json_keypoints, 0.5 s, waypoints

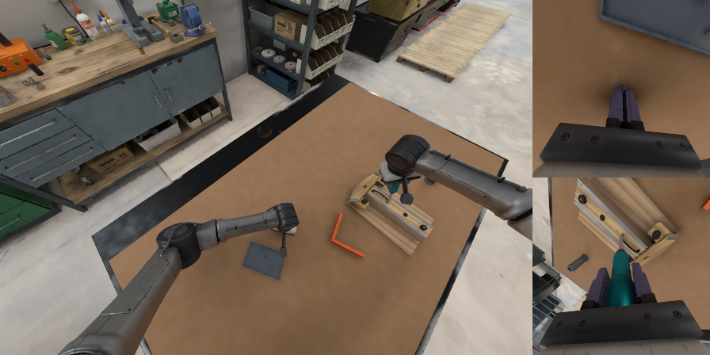R 521 -442 227, 0 -41 -91, -1 91 -41, 34. L 412 -65 12, 0 0 -100, 25 97 0, 3. Base. Head 0 60. Camera 227 0 763, 50 0 -87, 0 -100 0
{"right": {"points": [521.2, -393.2, 336.6, 520.8, -466.7, 238.0, 520.5, -417.4, 216.0]}, "left": {"points": [411.7, -64.6, 132.0, 414.6, -53.7, 12.0, 409.0, -75.6, 12.0]}, "base": [0.0, 0.0, 0.000], "head": [0.001, 1.046]}

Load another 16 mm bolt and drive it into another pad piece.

{"right": {"points": [522.2, -393.2, 340.6, 521.8, -451.3, 235.1, 521.7, -433.0, 227.0]}, "left": {"points": [410.4, -65.3, 136.0, 413.3, -55.7, 16.0, 408.2, -75.5, 16.0]}}
